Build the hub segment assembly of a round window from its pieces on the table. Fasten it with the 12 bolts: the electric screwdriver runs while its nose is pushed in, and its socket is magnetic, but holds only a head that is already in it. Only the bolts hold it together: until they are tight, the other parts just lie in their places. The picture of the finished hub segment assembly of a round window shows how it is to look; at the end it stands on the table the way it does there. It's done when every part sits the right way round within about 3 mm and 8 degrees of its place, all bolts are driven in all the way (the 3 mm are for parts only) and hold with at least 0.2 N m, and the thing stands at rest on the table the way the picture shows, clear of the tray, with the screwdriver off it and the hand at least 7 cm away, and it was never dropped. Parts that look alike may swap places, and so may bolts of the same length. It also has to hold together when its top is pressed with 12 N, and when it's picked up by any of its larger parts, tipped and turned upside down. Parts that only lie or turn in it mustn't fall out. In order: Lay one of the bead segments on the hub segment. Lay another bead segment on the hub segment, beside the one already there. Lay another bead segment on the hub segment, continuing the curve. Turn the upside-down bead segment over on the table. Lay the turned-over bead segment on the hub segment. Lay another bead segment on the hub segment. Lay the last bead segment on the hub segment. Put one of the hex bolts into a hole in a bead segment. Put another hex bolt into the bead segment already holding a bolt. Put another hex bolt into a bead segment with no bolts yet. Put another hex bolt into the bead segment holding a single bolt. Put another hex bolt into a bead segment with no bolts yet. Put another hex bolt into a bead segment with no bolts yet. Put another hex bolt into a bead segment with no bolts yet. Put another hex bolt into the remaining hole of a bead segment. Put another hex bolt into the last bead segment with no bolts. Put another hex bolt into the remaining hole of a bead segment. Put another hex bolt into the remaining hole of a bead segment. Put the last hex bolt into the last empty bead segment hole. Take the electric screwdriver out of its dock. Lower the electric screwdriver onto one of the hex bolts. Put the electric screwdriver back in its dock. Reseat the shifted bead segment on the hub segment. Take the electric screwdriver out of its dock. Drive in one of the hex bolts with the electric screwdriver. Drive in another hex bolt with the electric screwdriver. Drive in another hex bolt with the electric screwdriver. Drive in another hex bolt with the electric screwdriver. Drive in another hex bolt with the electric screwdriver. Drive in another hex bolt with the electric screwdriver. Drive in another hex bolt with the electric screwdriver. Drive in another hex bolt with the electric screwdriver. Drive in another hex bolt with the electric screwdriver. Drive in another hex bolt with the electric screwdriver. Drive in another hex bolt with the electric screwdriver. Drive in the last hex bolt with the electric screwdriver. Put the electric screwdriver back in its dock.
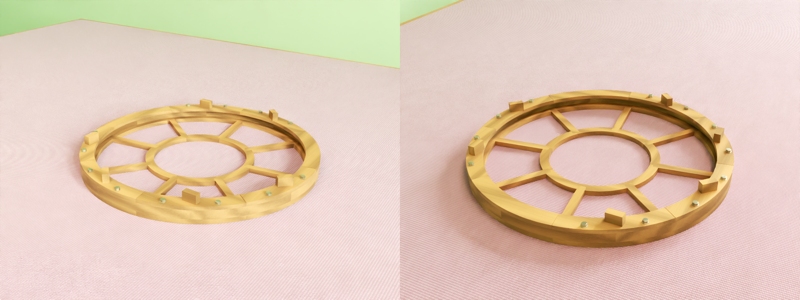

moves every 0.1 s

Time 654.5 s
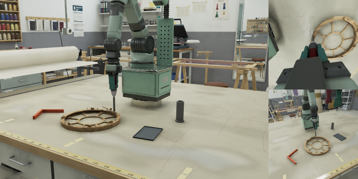C512 R472577609500600500466500406032e486442634

hold
hold
hold
hold
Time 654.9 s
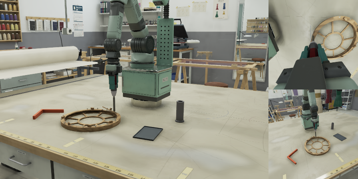C512 R472577609500600500466500406032e486442634

hold
hold
hold
hold
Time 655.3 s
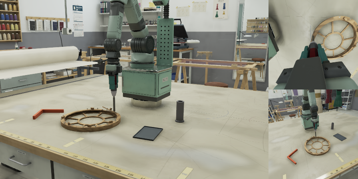C512 R472577609500600500466500406032e486442634

hold
hold
hold
hold
